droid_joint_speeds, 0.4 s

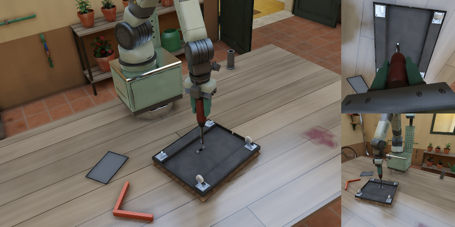R joints -23 29 -19 120 17 33 52, 404 22 205, 0 0 -100, 87 50 0, 35. Camera 1191 -469 869, -73 35 -58, 48 87 -9

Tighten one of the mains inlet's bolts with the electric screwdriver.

[0.02, 0.08, 0.05, 0.03, 0.05, -0.11, -0.03, 1.00]
